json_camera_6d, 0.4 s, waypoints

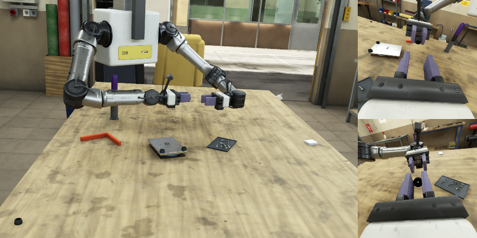R 36 -103 1767, 94 -4 33, 33 31 -89, 20. L 128 -90 1806, -94 5 -35, -34 -31 89, 35. Base. Camera 633, 6 -95 -31
{"right": {"position": [0.036, -0.103, 1.767], "rotation": [0.068, -0.950, -0.304, 0.330, 0.309, -0.892], "gripper": 0.020}, "left": {"position": [0.128, -0.090, 1.806], "rotation": [0.064, -0.950, -0.305, -0.343, -0.308, 0.887], "gripper": 0.035}, "base": [0.000, 0.000, 0.000]}

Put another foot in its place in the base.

{"right": {"position": [0.051, -0.104, 1.772], "rotation": [0.068, -0.950, -0.304, 0.329, 0.309, -0.892], "gripper": 0.000}, "left": {"position": [0.092, -0.089, 1.794], "rotation": [0.064, -0.950, -0.305, -0.343, -0.308, 0.887], "gripper": 0.035}, "base": [0.000, 0.001, 0.000]}
